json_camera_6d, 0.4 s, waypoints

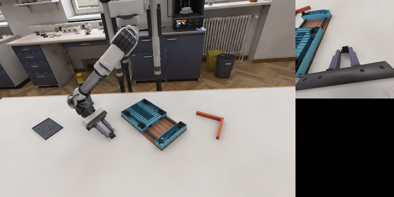R -182 161 747, 73 68 -6, -54 52 -66, 26. Base. Camera 573, -8 -81 -58
{"arm": {"position": [-0.182, 0.161, 0.747], "rotation": [0.414, -0.518, -0.749, -0.538, 0.524, -0.660], "gripper": 0.026}, "base": [0.000, 0.000, 0.000]}

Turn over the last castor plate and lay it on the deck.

{"arm": {"position": [-0.181, 0.164, 0.748], "rotation": [0.416, -0.513, -0.751, -0.539, 0.526, -0.658], "gripper": 0.000}, "base": [0.000, 0.000, 0.000]}
